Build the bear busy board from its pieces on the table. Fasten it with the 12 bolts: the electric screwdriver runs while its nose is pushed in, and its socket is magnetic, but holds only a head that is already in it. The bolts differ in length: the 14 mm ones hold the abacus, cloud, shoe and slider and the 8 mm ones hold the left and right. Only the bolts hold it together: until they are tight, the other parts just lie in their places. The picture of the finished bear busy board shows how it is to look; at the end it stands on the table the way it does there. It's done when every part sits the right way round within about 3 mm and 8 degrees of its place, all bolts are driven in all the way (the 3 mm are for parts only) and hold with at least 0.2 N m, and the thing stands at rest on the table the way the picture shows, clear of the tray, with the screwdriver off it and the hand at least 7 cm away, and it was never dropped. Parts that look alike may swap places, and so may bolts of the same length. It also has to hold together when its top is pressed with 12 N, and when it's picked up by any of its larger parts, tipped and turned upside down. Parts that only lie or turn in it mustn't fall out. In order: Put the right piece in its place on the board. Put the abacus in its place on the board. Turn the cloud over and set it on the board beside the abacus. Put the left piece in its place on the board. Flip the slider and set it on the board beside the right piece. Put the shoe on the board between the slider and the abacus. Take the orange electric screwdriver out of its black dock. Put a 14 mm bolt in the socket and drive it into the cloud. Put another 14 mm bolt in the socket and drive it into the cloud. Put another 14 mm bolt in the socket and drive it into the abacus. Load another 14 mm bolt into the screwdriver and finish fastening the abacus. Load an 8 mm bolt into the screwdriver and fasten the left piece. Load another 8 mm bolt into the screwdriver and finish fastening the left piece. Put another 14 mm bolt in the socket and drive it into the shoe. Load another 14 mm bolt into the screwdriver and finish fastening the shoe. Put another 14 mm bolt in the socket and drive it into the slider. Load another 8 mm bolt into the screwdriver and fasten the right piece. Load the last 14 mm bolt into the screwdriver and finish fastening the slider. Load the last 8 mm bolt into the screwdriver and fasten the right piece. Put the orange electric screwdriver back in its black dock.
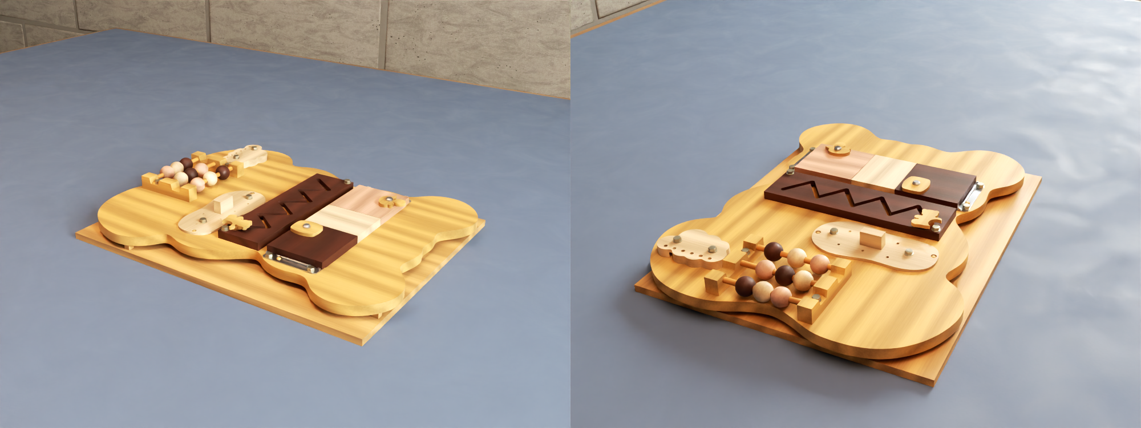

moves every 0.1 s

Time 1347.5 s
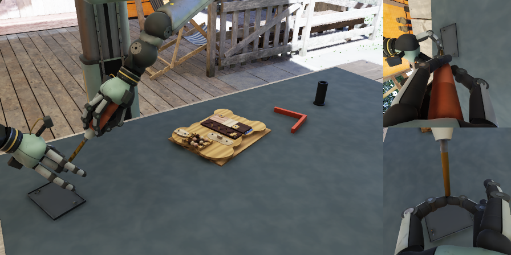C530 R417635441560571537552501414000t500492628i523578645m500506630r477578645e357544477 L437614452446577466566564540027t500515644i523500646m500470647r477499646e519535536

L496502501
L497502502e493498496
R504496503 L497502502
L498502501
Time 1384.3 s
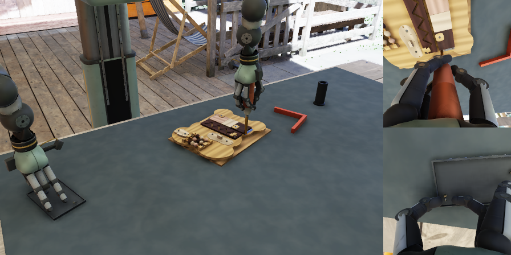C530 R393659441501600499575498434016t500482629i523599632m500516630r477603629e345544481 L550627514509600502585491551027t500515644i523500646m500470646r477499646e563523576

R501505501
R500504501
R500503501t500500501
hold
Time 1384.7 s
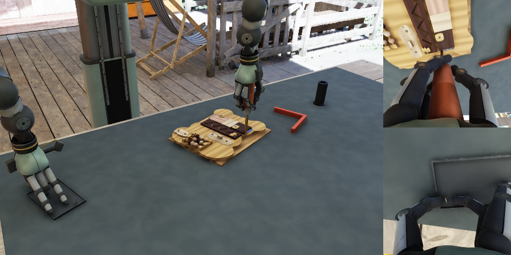C530 R392660442501600499575499434015t500483627i523599632m500516630r477603629e345545482 L550627514509600502585491551027t500515644i523500646m500470646r477499645e563523576

R502502500 L500504502
R503501498t500499503
R505501497
R505501497
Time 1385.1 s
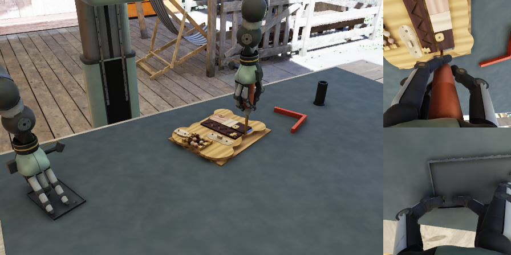C530 R394660440501600499575499434015t500483628i523599632m500516630r477603629e347545481 L550627514509600502585491551027t500515644i523500646m500470646r477499645e563523576

R504501498t500498503
R504501498 L500503502
R504501498 Li500501500
R504501498
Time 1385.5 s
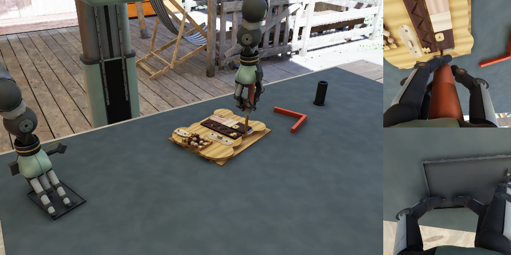C530 R395660439501600499575499434016t500482630i523599632m500516630r477603629e348546480 L550627514509600502585491551027t500515644i523500646m500470646r477499645e563523576

R503501498
R504501498
R504501498 Li500499500
Rt500499500
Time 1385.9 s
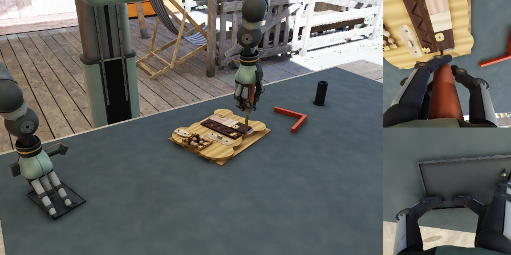C530 R396660438501600499575499434016t500482630i523599632m500516630r477603629e350546480 L550627514509600502585491551027t500515644i523500646m500470646r477499645e563523576

L499504502
Ri500506495
Ri500506494
Ri500506494e499522513
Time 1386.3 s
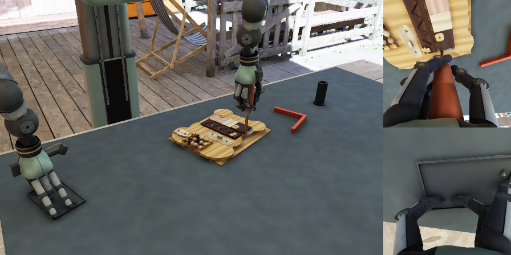C530 R397660438501600498575498434016t500481629i523601631m500516630r477603629e350546480 L550627514509600502585491551027t500515644i523500646m500470646r477499645e563523576

Rt500500501
Rt500501500
Ri500504496
hold
Ri500504496
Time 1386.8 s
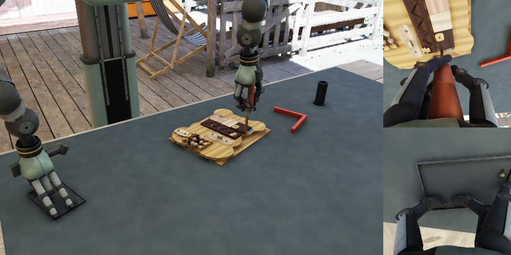C530 R397660438501600499575498434015t500482629i523603629m500516630r477603629e349552483 L550627514509600502585491551027t500515644i523500646m500470646r477499645e563523576

R499498501t500502500i500501499m500498500
R499491501500502500500t500501500i500499500m500499500
R499485501500508500500t500501499i500498502m500497499r500497503
R498488502499523500500t500501499i500497502r500495504
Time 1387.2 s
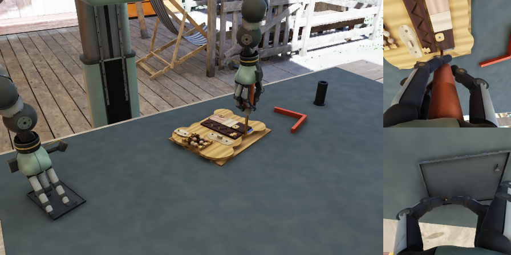C530 R396656438501600498568498427013t500484629i523600632m500514630r477602630e348550483 L550627514509600502585491551027t500515644i523500646m500470646r477499645e563523576

R497494503498538500500i500498501r500495504
R496498502498546499500t500501500i500498501
R496499501498548499500t500501500i500495504m500499500r500495503
R497500501498546499500i500496503r500496503
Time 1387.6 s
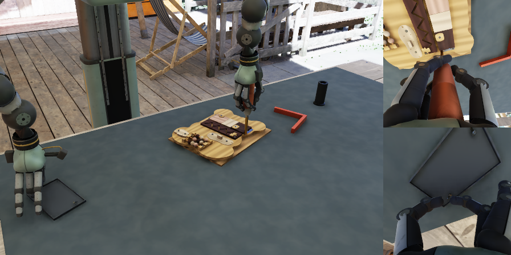C530 R394656438500600495506495400010t500484628i523596634m500512629r477595635e345553486 L550627514509600502585491551027t500515644i523500646m500470646r477499645e563523576

R499500501498536499500t500501500i500496503m500499500r500496503
R500499501498520499500t500501500m500499500
Ri500499501m500499500
Rt500501500m500499500
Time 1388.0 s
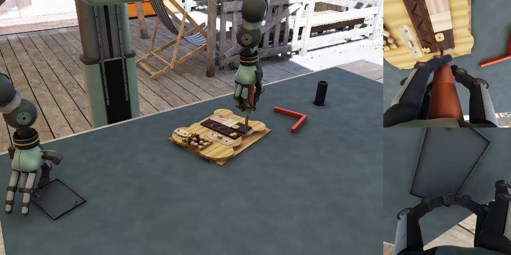C530 R394656438499600493480493402008t500485629i523594636m500511629r477593637e344554488 L550627514509600502585491551027t500515644i523500646m500470646r477499645e563523576

Rt500502500m500499500
hold
Rt500501500i500509493m500501501r500510492
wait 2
Ri500503497
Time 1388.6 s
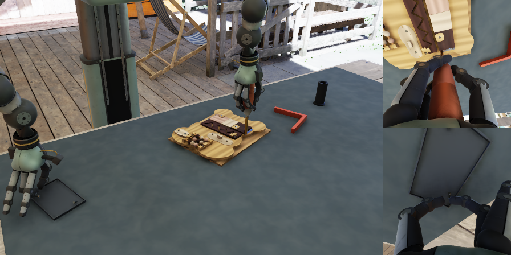C530 R394656438499600493481493402007t500486629i523601630m500512630r477601630e344554488 L550627514509600502585491551027t500515644i523500646m500470646r477499645e563523576

Rr500501499
hold
Ri500503497
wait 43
R500500501500501500500t500498500m500502500
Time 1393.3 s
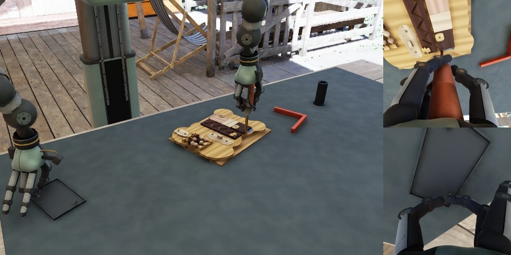C530 R394656438499600493481493402008t500486629i523600631m500512630r477602629e344554488 L550627514509600502585491551027t500515644i523500646m500470646r477499645e563523576

R498502502500505501500t500497500m500503500
R497504502499510501500
R498506502498512501500
R499507502498511500500
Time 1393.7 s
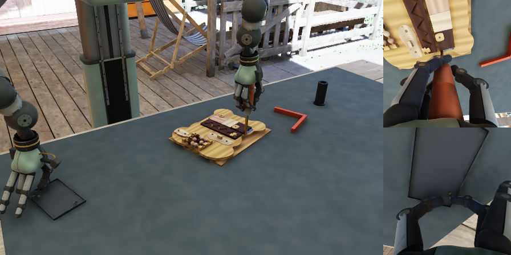C530 R393658439497600492469492405013t500484629i523600631m500514630r477602629e344556489 L550627514509600502585491551027t500515644i523500646m500470646r477499645e563523576

R500510501499507500500
R500512501
R501513501
R500512502m500502502
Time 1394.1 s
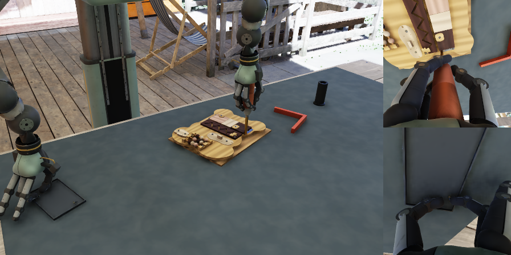C530 R393661438497600491463491408010t500485626i523600631m500513628r477602629e346557489 L550627514509600501585491551027t500515644i523500646m500470646r477499645e563523575

R499509502t500497504m500503504
R499508502t500497505m500503505
Rt500498503i500502498m500502503r500499501 L499504501
R499508502t500501502i500499501m500499501r500496504
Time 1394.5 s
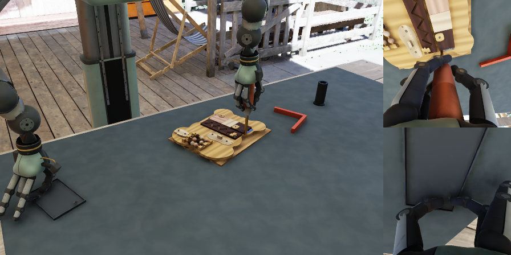C530 R393661438497600491463491408009t500486626i523600631m500513628r477602629e345557489 L550627514509600501585491551027t500515644i523500646m500470646r477499645e563523575

R499507502i500496503r500494505
Rt500500502i500495504r500494505
R499506501r500494505
Rt500500502i500495503m500500501r500494505
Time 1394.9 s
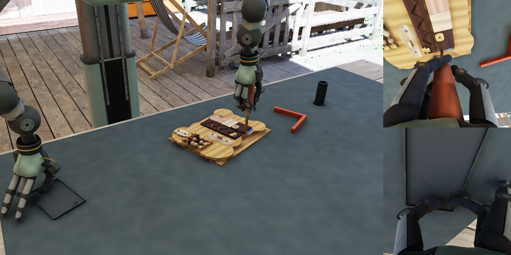C530 R394661439497600492463491408007t500487625i523596635m500511627r477596634e346558489 L550627514509600502585491551027t500515644i523500646m500470646r477499645e563523575

Rt500501502i500494504m500498501r500493505 L500504502
Ri500493504r500496503
Rt500501502i500493504m500498501r500497502
R498506501t500501502i500493504m500498501r500497502
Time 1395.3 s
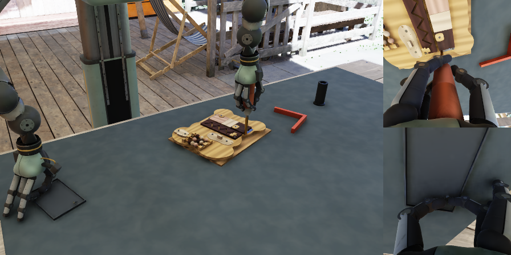C530 R394661438497600492463491408003t500488625i523588639m500509627r477591639e346558489 L550627514509600502586492551027t500515644i523500646m500470646r477499645e563523576

Rt500501502i500493504r500497502
Rt500501502i500493504r500497502
R499507502t500501502i500493504m500499501
Rt500501502m500499501
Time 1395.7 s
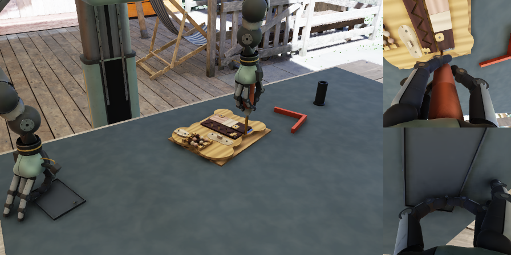C530 R394661438497600491463490408000t500490625i523587641m500507627r477589640e346558489 L550627514509600502586492551027t500515644i523500646m500470646r477499645e563523576

Rt500501502i500493504m500499501
Rt500501502m500499501
hold
Rm500498500
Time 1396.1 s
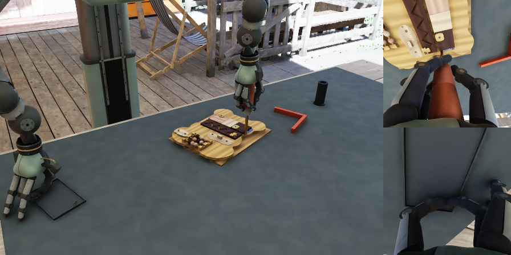C530 R394661438497600491463490408000t500491625i523586641m500507627r477589640e346558489 L550627514509600502586492551027t500515644i523500646m500470646r477499645e563523576

Re506526517
R498507503t500501501
R498507504
R498505503
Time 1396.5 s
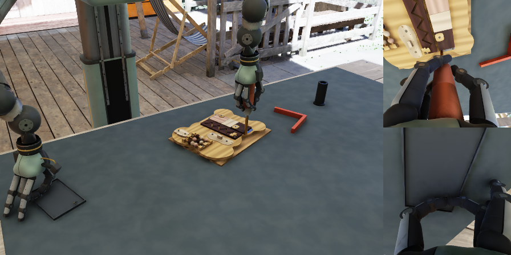C530 R394661438497599490463490408000t500491625i523586641m500507627r477589640e346564494 L550627514509600502585492551027t500515644i523500646m500470646r477499645e563524576

R498503503
R498499503t500501501
R498495504m500498500
R499489503t500502500m500497499 L499503503
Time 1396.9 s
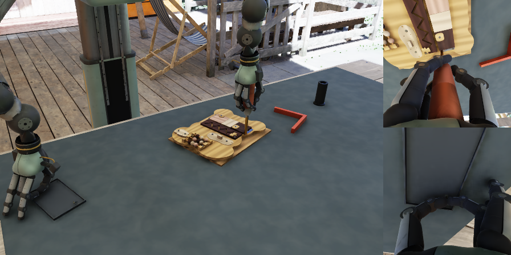C530 R393660439497600491463491408000t500491627i523582643m500507628r477588641e345563494 L550627514509600502585491551027t500515644i523500646m500470646r477499645e563524576

R500484501i500495502
R500487500i500497501
R501494500t500502500i500497501m500496499
L500504502
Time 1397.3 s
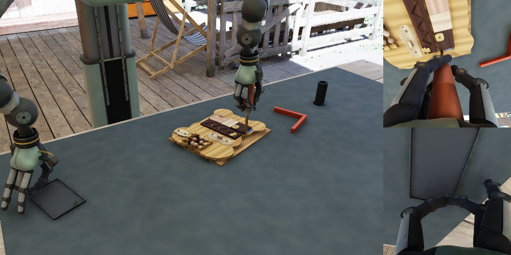C530 R393656438497600492463491408000t500492627i523578645m500507629r477588641e344562493 L550627514509600502585491551027t500515644i523500646m500470646r477499645e563524576

R500499501t500503499
Rm500496498
hold
Rm500495497
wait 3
Rt500504498
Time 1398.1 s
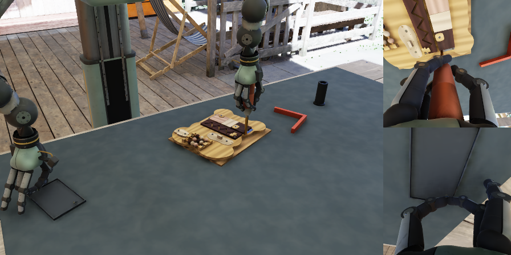C530 R393656438497600492463491408000t500492628i523578645m500506629r477588641e344562493 L550627514509600502585491551027t500515644i523500646m500470646r477499645e563524576

hold
hold
hold
hold
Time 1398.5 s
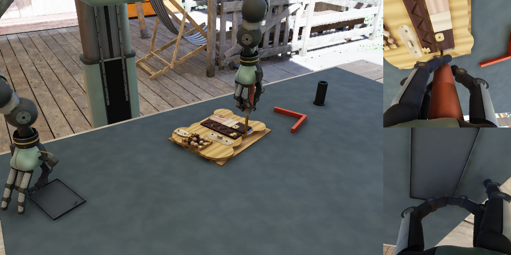C530 R393656438497600492463491408000t500492628i523578645m500506629r477588641e344562493 L550627514509600502585491551027t500515644i523500646m500470646r477499645e563524576

hold
hold
hold
hold
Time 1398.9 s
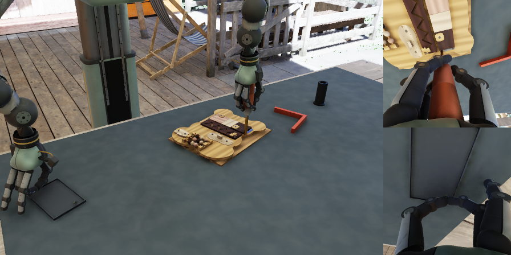C530 R393656438497600492463491408000t500492628i523578645m500506629r477588641e344562493 L550627514509600502585491551027t500515644i523500646m500470646r477499645e563524576

hold
Rt500503498
hold
hold
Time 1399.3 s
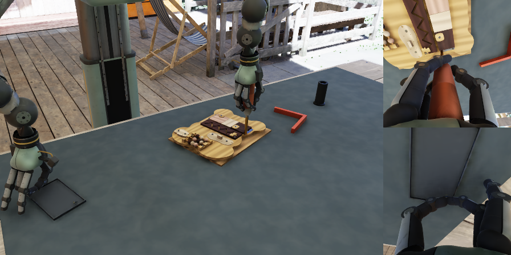C530 R393656438497600492463491408000t500492628i523578645m500506629r477588641e344562493 L550627514509600502585491551027t500515644i523500646m500470646r477499645e563524576

hold
hold
hold
Rm500496498
hold
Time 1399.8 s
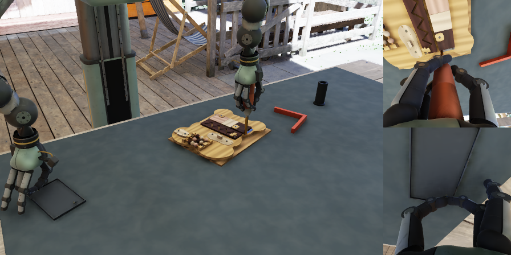C530 R393656438497600492463491408000t500492628i523578645m500506629r477588641e344562493 L550627514509600502585491551027t500515644i523500646m500470646r477499645e563524576

hold
hold
Rm500495498
hold
hold
Rt500504498
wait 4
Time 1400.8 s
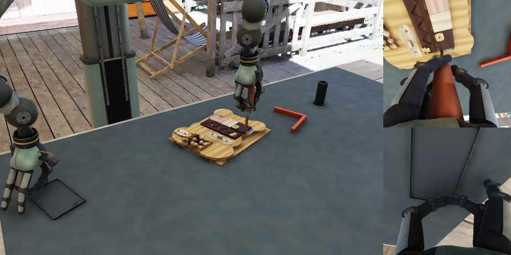C530 R393656438497600492463491408000t500493628i523578645m500506630r477588641e344562493 L550627514509600502585491551027t500515644i523500646m500470646r477499645e563524576

hold
hold
hold
hold
hold
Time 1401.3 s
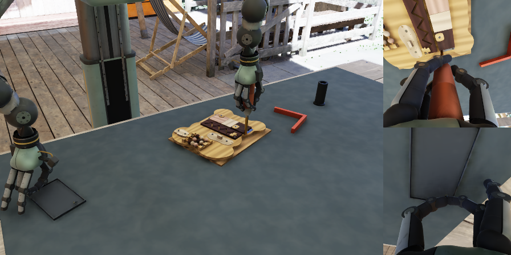C530 R393656438497600492463491408000t500493628i523578645m500506630r477588641e344562493 L550627514509600502585491551027t500515644i523500646m500470646r477499645e563524576

Rt500502498i500503499m500497498r500501499
Ri500505498r500502498
Ri500506497
Ri500505497r500500499
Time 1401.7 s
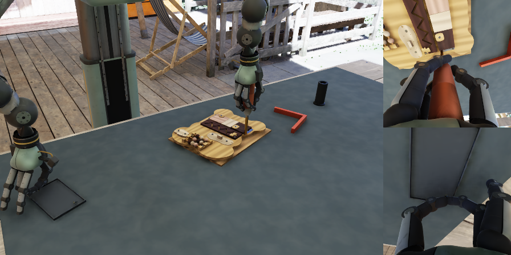C530 R393656438497600492463491408000t500493628i523582643m500506629r477589639e344562493 L550627514509600502585491551027t500515644i523500646m500470646r477499645e563524576

Ri500504498r500497501
hold
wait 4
Rm500497499
Rt500503498
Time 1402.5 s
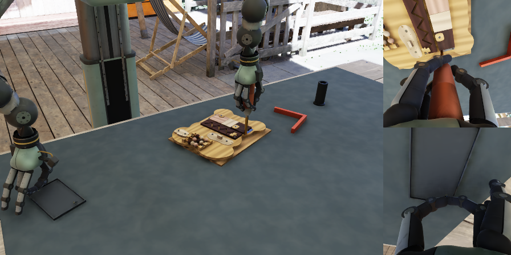C530 R393656438497600492463491408000t500493628i523586641m500506629r477586641e344562493 L550627514509600502585491551027t500515644i523500646m500470646r477499645e563524576

hold
hold
hold
hold
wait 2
